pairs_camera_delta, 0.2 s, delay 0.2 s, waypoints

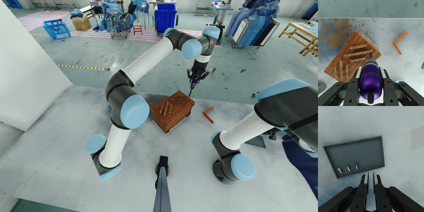R 764 203 826, -19 52 83, -89 -45 7, 9. L 241 -172 714, -1 61 80, 99 12 -8, 35. Camera 856, 0 -60 -80

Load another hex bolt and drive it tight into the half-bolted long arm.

R: position x=+24 y=+13 z=+11 rotation rx=-3.7 ry=+5.0 rz=-10.6 grip=+1 | L: position x=+0 y=-1 z=-1 grip=-10
